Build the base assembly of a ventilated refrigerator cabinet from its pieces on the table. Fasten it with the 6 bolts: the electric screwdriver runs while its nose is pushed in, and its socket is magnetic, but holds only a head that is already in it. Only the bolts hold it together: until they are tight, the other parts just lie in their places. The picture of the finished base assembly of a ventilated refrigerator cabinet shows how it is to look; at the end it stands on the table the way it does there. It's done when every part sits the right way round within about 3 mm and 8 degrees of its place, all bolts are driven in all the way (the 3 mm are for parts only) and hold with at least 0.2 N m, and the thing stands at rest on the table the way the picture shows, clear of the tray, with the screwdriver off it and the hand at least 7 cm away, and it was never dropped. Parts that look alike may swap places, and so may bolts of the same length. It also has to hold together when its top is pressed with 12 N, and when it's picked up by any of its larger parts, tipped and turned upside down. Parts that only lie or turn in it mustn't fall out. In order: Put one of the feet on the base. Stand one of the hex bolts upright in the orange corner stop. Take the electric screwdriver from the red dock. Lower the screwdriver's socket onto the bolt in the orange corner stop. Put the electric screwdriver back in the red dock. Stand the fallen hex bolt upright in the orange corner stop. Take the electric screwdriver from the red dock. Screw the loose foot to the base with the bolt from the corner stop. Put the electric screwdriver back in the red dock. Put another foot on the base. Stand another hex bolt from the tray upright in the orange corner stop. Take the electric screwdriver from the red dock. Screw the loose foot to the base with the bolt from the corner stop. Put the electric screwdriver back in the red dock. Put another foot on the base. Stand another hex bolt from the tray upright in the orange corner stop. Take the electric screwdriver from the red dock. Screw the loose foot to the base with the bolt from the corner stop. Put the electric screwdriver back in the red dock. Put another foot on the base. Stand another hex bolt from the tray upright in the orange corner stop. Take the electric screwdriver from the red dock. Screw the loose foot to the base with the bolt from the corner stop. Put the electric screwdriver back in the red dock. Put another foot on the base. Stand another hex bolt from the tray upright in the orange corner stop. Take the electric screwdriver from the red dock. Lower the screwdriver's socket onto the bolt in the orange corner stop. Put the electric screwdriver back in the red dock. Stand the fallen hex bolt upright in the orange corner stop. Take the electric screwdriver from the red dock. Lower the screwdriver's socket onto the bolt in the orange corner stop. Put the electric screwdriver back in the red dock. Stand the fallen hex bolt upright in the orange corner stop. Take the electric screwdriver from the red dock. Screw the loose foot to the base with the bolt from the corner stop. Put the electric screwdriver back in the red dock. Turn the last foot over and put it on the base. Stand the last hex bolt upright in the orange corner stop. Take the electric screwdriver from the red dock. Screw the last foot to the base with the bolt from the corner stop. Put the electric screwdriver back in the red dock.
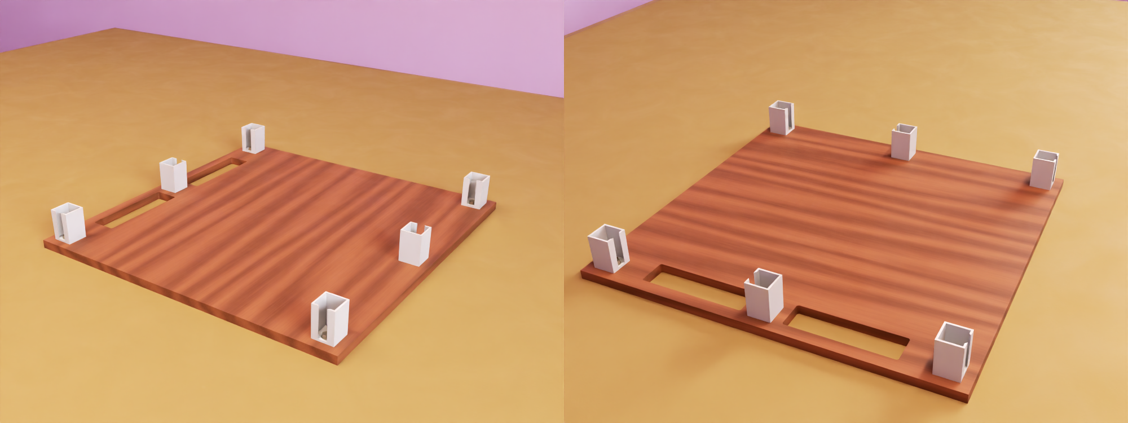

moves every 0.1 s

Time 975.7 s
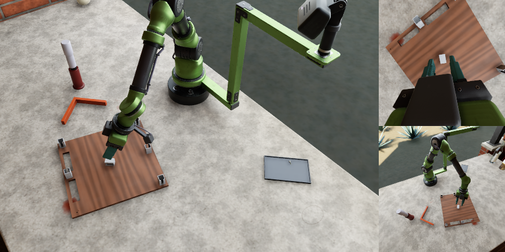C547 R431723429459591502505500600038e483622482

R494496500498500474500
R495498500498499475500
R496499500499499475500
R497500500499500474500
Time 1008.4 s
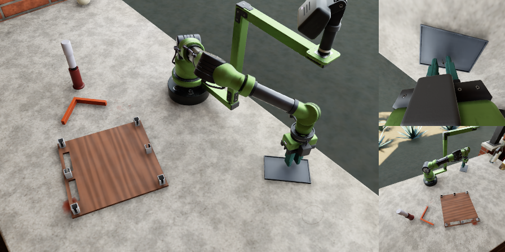C547 R582738428500600499404500473018e512657451

R499506500
R500505500500500500497
R500504500
R500502500500500500497
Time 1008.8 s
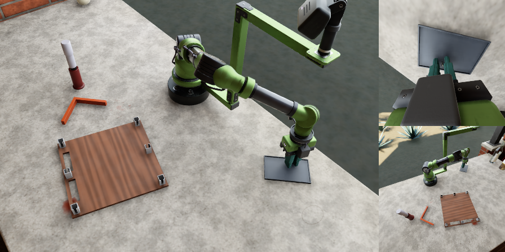C547 R582741428500600499404500473012e512658451

R500501500
R500501500
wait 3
R500500500500500500503
R500500500500500500497
hold
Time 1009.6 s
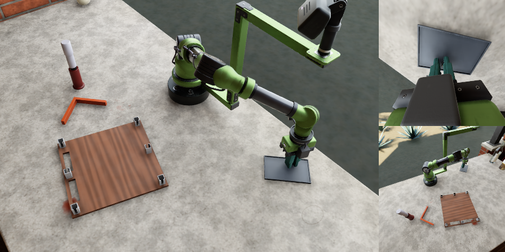C547 R582741428500600499404500473012e512658451

hold
hold
R500500500500500500497
R500500500500500500497
hold
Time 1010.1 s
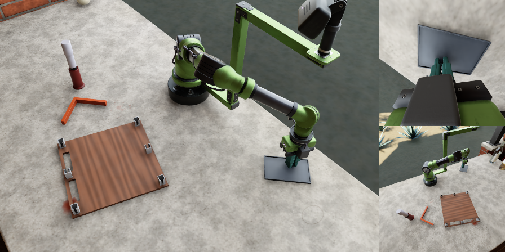C547 R582741428500600499404500473008e512658451

hold
R500500500500500500507
R500500500500500500507
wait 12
R500498500
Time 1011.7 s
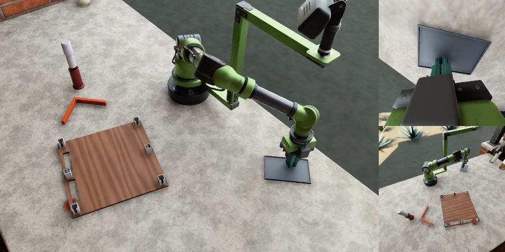C547 R582741428500600499404500473006e512658451

R500497500
R499495498
R497494496
R495496493500499500500
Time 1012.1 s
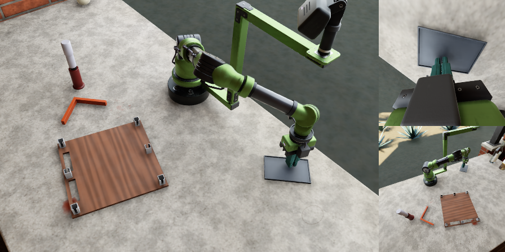C547 R581739427500600499404500473006e511657451

R493499491500498500500
R493501492
R495503495500499500500
R497504497
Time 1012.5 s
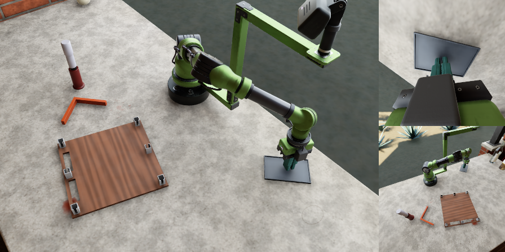C547 R579739424500600499404500471006e510657451

R499505499
R500504500
hold
R500501500
hold
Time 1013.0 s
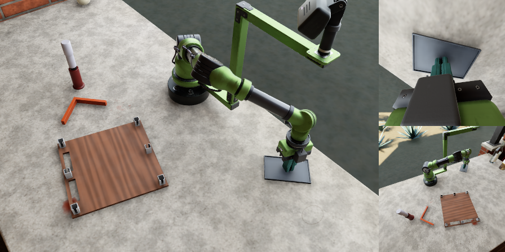C547 R579741424500600499404500471006e510658451

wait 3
R500500500500500500514
R500500500500500500505
hold
hold
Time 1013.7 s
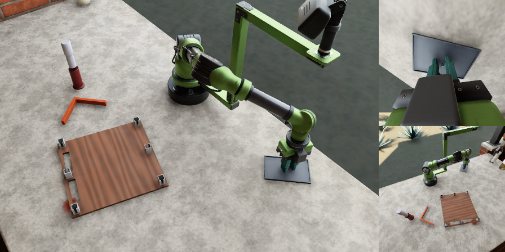C547 R579741424500600499404500471018e510658451

R500500500500500500497
hold
hold
R500500500500500500497
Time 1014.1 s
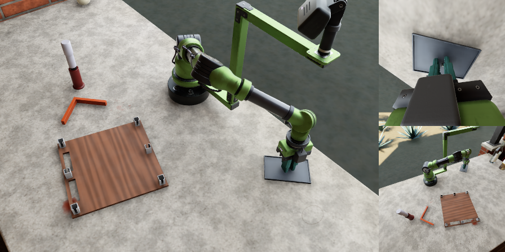C547 R579741424500600499404500471015e510658451

hold
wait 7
R500500500500500500503
hold
hold
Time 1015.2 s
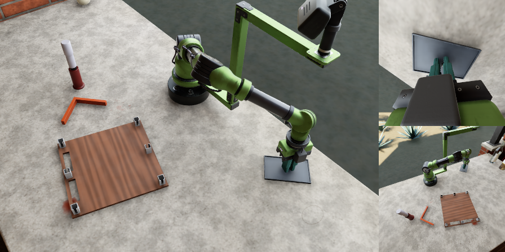C547 R579741424500600499404500471012e510658451

hold
R500498501500500500497
R499495503500500500509
R498493505
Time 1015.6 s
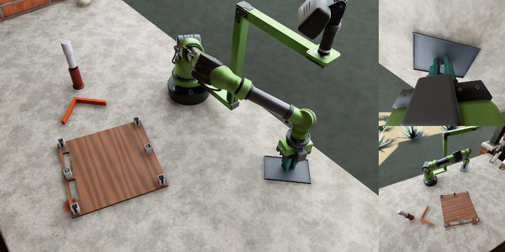C547 R578740424500600499404500471015e509657451

R498492508
R498493509e493496501
R498495508
R498497505
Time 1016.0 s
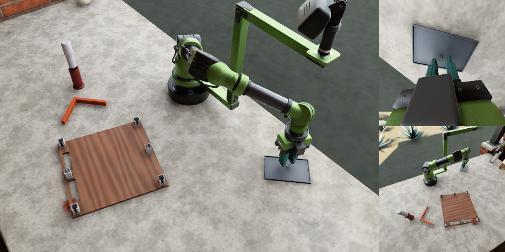C547 R577737428500600499404500471024e507655451

hold
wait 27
R500500500500500500497
R500501500
R500502500
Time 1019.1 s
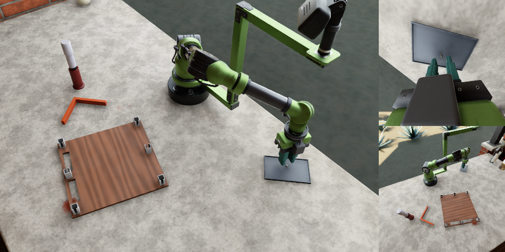C547 R577737428500600499404500471024e507655452

R500504500
R500505500500500500497
R500506500
R499506501500500500497
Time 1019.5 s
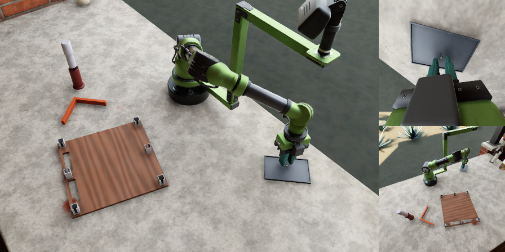C547 R577739428500600499404500471018e507656451

R499505501
R500505500500500500497
R500504500
R500502500
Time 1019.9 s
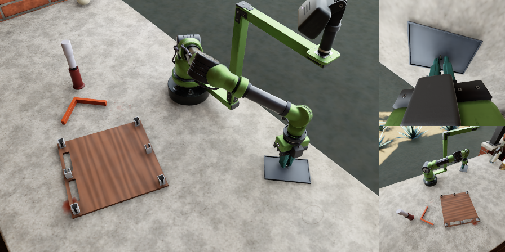C547 R577741428500600499404500471012e507657451

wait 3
R500501500500500500503
hold
hold
R500500499
R500500499500500500497
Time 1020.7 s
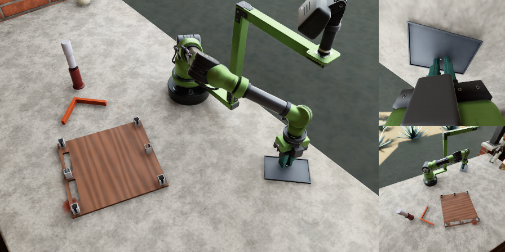C547 R577741428500600499404500471015e507657451

hold
hold
hold
R500500500500500500497
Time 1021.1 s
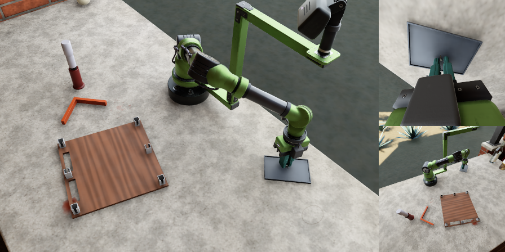C547 R577741428500600499404500471012e507657451

hold
R500500500500500500497
hold
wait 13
R500499500
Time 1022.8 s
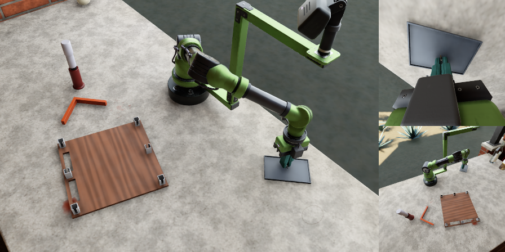C547 R577741428500600499404500471006e507657451

R500496500
R497491500
R491488499501500501500
R481486499503499502500
